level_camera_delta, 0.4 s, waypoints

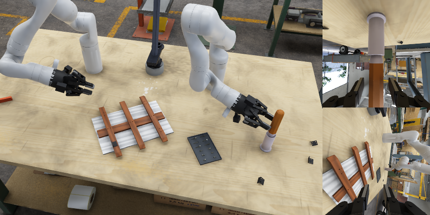R -309 827 930, 91 41 0, 41 -91 5, 30. L 420 862 778, 83 27 -49, 51 1 86, 50. Camera 1014, 0 71 70, 100 0 0

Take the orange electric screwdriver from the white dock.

R500500500500500500500 L515505493500504500499
